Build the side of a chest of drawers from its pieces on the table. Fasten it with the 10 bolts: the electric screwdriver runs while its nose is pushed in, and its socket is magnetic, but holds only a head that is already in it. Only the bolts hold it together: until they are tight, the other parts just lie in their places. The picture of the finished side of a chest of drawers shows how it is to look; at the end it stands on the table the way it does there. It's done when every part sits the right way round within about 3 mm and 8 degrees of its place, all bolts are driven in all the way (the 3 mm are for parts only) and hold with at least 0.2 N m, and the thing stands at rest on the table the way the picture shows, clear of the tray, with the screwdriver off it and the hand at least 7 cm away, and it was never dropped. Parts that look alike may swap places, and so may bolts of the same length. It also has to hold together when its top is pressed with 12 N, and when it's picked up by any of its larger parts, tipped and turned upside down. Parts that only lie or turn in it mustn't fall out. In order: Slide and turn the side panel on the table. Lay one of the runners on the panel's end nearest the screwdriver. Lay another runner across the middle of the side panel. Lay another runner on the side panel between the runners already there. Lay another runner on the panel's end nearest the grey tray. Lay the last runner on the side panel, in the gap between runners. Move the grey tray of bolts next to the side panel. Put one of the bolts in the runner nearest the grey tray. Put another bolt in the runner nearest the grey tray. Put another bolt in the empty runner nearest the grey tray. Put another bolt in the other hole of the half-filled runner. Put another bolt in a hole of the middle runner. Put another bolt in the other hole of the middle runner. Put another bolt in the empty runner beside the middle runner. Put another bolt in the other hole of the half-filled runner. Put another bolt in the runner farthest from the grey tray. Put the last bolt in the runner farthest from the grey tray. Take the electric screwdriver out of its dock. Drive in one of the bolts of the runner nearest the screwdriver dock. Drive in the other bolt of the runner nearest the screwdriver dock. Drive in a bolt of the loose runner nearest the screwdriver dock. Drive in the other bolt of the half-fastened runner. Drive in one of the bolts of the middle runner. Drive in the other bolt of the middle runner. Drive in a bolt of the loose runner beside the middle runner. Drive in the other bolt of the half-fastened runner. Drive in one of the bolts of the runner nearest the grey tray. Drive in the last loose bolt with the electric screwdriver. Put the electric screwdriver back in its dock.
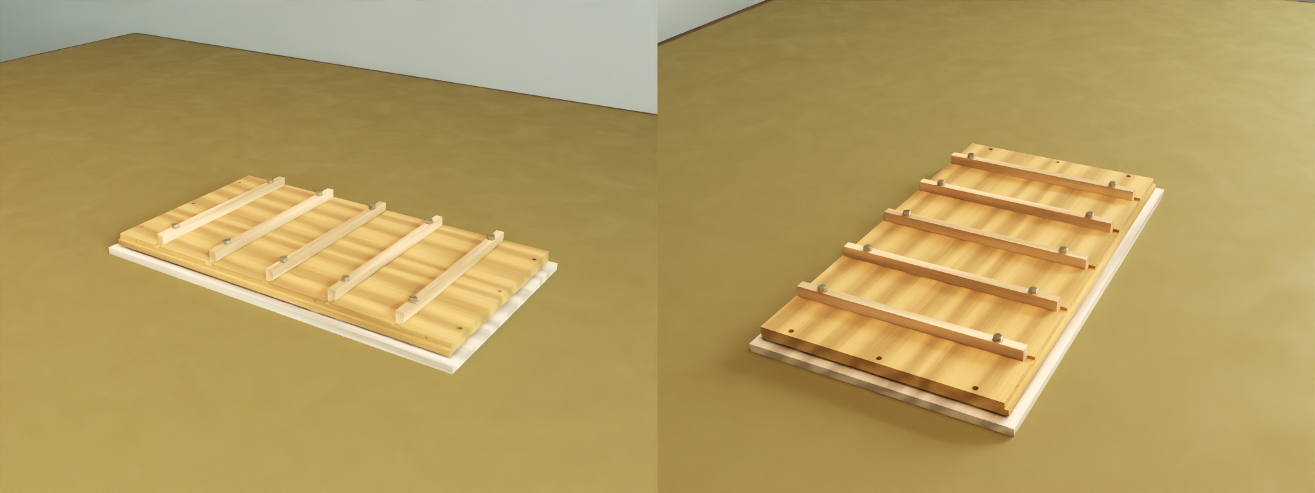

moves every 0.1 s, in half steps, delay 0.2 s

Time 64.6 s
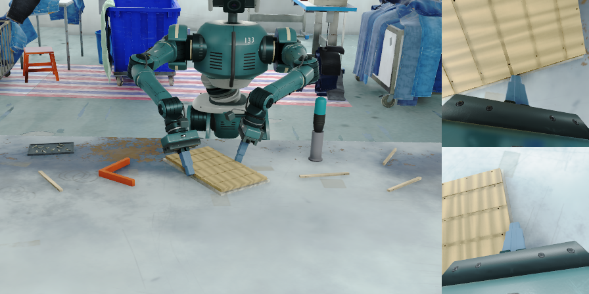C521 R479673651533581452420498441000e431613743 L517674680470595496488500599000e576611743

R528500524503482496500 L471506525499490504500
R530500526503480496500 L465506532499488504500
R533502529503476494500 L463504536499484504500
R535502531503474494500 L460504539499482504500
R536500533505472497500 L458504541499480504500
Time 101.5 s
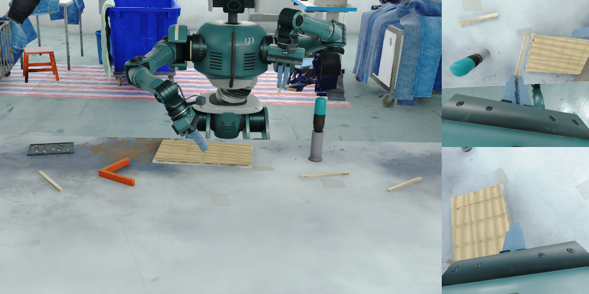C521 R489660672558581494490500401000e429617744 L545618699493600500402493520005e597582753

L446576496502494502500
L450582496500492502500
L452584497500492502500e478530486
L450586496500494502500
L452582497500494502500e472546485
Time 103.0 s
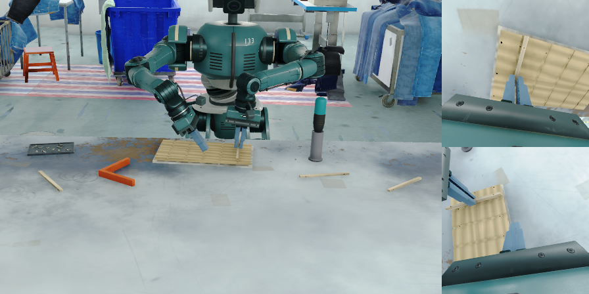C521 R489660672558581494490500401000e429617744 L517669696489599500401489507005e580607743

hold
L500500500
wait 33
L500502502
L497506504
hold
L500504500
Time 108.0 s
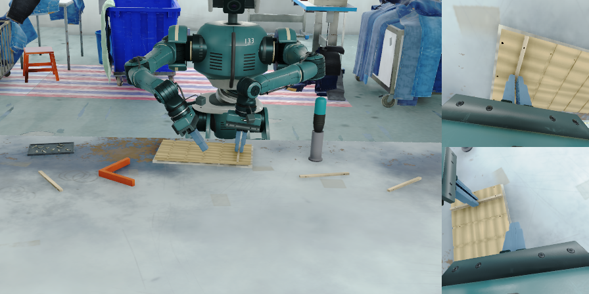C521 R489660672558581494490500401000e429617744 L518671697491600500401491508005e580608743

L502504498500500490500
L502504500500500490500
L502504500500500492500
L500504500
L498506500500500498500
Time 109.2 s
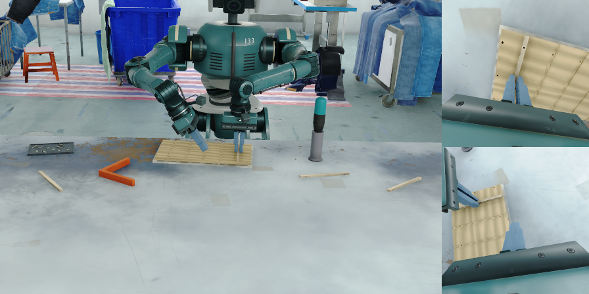C521 R489660672558581494490500401000e429618744 L518671697500600499400500508005e576607743

Re502494500
Le500508500
hold
hold
hold
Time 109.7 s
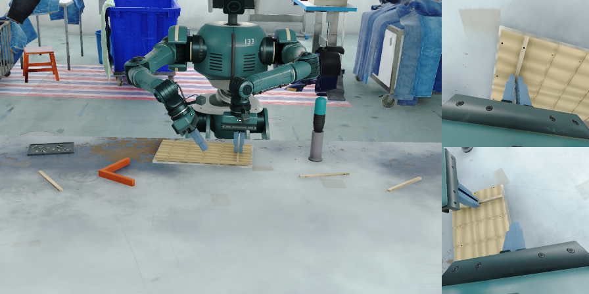C521 R489661672558581494490500400000e428619744 L517671697500600499400500508005e576609743

hold
hold
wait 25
L500504502502500500514
L500504502502500500511
hold
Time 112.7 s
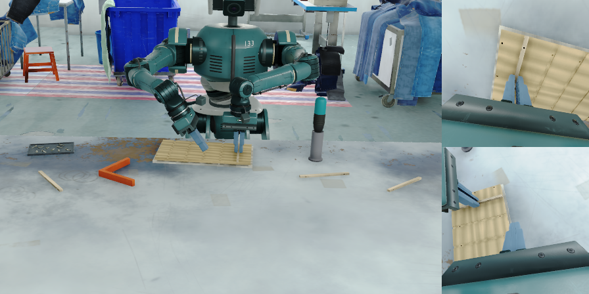C521 R489660672558581494490500401000e428618744 L517672697500600500400500508008e576609743

hold
L500500500
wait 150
L500498500
L500494500
L500488500
L500482500
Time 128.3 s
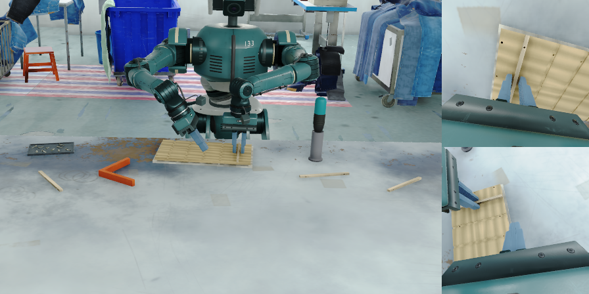C521 R489660672558581494490500401000e428618744 L517672697500600500400500508016e576609743

L500474500
L500468500
L500460500
L500450500
L500446498
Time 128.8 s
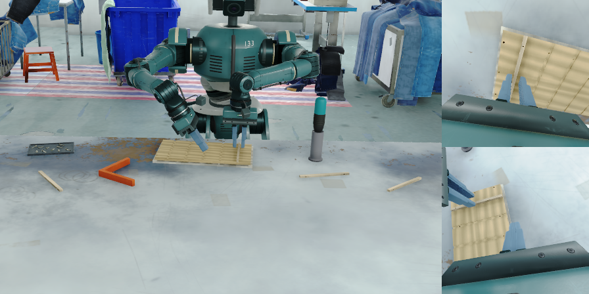C521 R489660672558581494490500401000e428618744 L517665697500600500400500508016e576605743

L500448500
L500460500
L500474500
L500488500
L500496500
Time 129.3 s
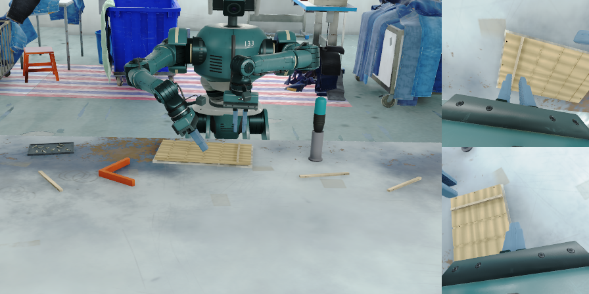C521 R489660672558581494490500401000e428618744 L518652697500600500400500508016e575599744

hold
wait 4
B501502497
B502507489
B504514478
B506520468
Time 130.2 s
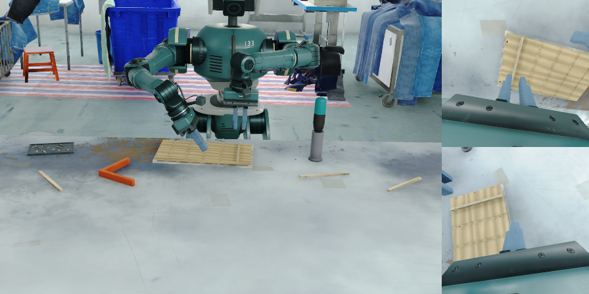C521 R489660672558581494489500401000e428618745 L517651696500600500400500509016e575599743

B508524460
B509528454
B511531450
B512533446
B511533446
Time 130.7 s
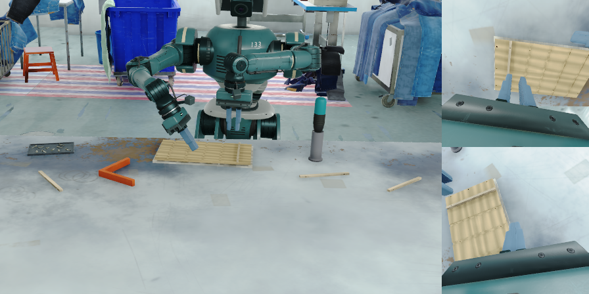C521 R479660673556581485475500403000e430618754 L510651693500600500403500523016e574599729

B511533447
B510530451
B509527456
B507523462
B506518470
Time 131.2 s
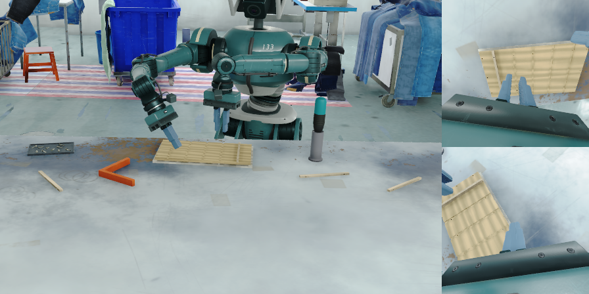C521 R465660676552581474456500410000e434618765 L501651689500600500409500542016e571599713

B504512481
B502505491
hold
hold
hold
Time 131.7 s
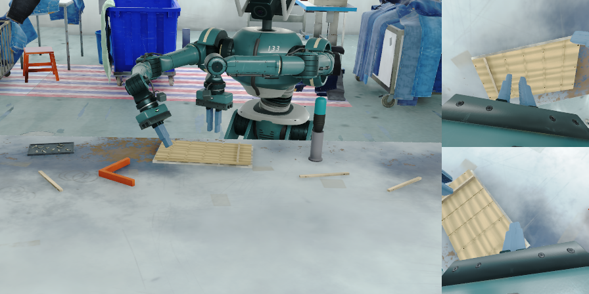C521 R460660678550581470449500414000e435618769 L496651689500600500413500549016e568599707

hold
hold
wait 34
L507500497500502500500
L518500493500504500505
L534502484500510500500
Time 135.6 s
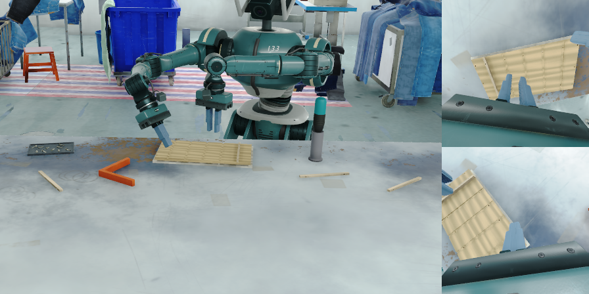C521 R460660678550581470449500414000e435618769 L497651688500600500413500550016e569599707

L552504475500514500500
L570508466500518500500
L583508461500522500500
L587510460500524500500
L589510458500524500503
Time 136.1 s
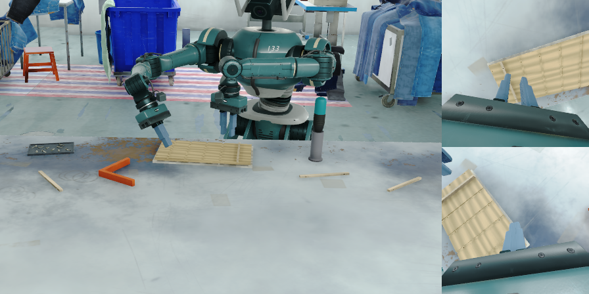C521 R460660678550581470449500414000e435618769 L515653680499600500423500564021e584599703

L587510460502524500500
L588508458502524500500
L588508456500524500500
L586508457500524500500
L588508458500524500500
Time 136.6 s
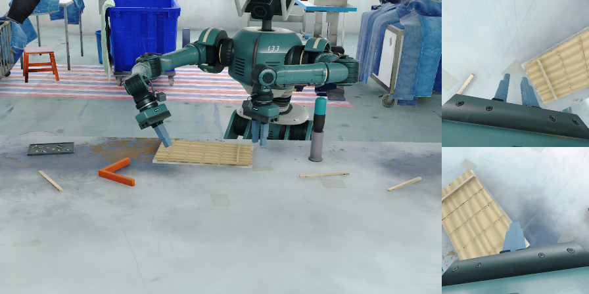C521 R460660678550581470449500414000e435618769 L537655669499600500438499578024e604602703

L589508458500524500504
L587508460500524500500
L587508460498524500500
L589508458498524500500
L589508458500524498500e534500513
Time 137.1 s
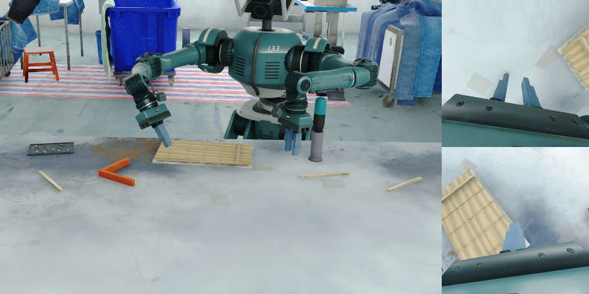C521 R460660678550581470449500414000e435618769 L562657658498600500458499591028e619605706

L583512461500524498500
L574518463500522500500
L559524470500516500504
L538526481500510500500
L520524490498506500500
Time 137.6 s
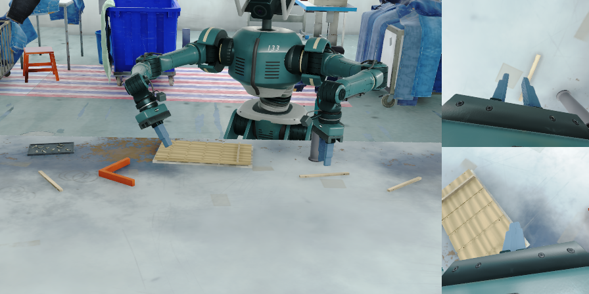C521 R460660678550581470449500414000e435618769 L583662647498600500477499597028e626607708

L507518495
L500512498
hold
L500500500
L500500500500500500503
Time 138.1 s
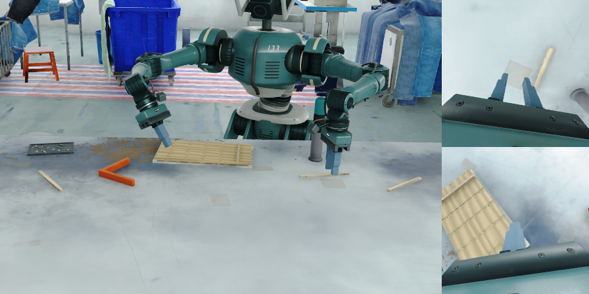C521 R460660678550581470449500414000e435618769 L586666646499600499480500598032e627608709

hold
L500500500500500500497
hold
hold
hold
hold
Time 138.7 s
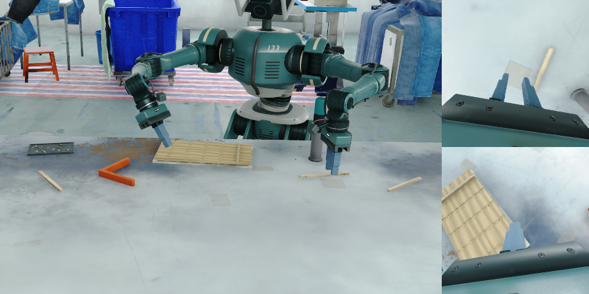C521 R460660678550581470449500414000e435618769 L586666646499600499480500598029e627608709

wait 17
L503500505
L506502511500500500503
L512506523
L518510534502500500492
L524512545
L527512552500500500491
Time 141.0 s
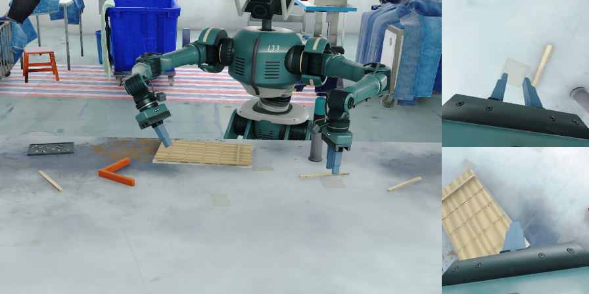C521 R460660678550581470449500414000e435618769 L588667649499600499480500598032e632609711

L527514550
L524516545
L518520534
L510522520
L506520509
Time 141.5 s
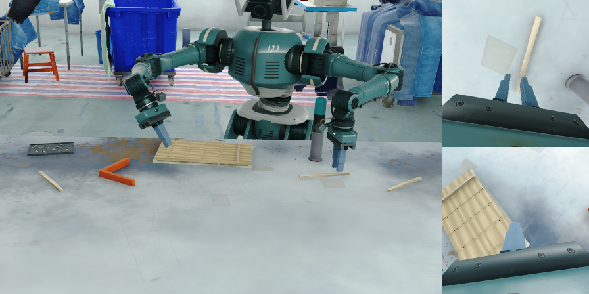C521 R460660678550581470449500414000e435618769 L595671662499600499480500598022e644611719

L502518502
L500514500
L500510500
hold
hold
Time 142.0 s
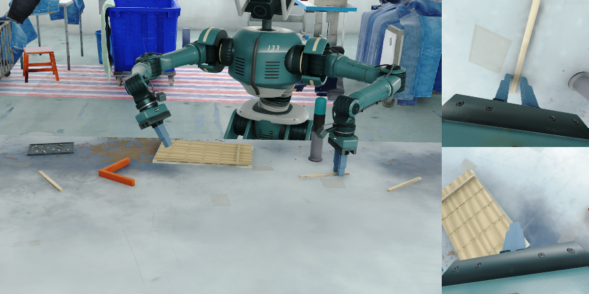C521 R460660678550581470449500414000e435618769 L596676664499600500480500598022e645612720

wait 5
L500500500500500500478
hold
hold
hold
hold
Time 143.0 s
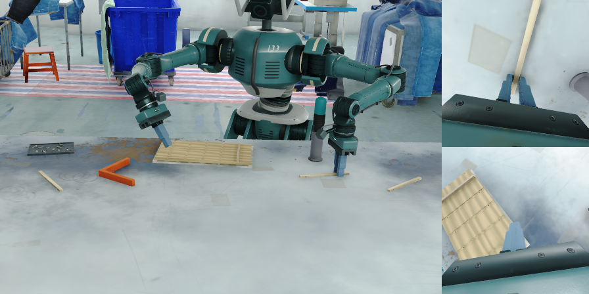C521 R460660678550581470449500414000e435618769 L596676664499600500480500598009e645612720

hold
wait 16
R504496501498496502500 L500498500
R511492504496488501514 L500494500
R524482511489476504507 L500488500
R540472516485464505509 L500482500
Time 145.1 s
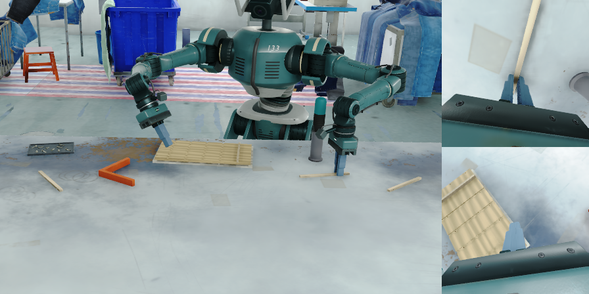C521 R461660678551581471453498412000e435618769 L596675664499600500480500598009e645612720

R553462522478452506500 L498472500500502500500
R562456526472440507506 L496462501502506502500
R564454528470436508500 L491448502499512506500
R568452529468436506505 L487434504498522510500e507478507
R568454529469438504500 L480420506497530514500
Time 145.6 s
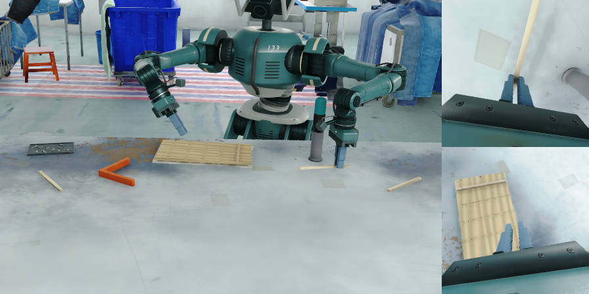C521 R476649684557579479500475403013e434616769 L595666664497600500485500599009e646610721

R568454527467438504504 L474410509497536516500
R568454527467438502500 L473406511495540517500
R568452529465436500503 L474402509492542519500
R566452529464438499500 L474404509492540519500
R568452527462440497500 L472404509493540517500
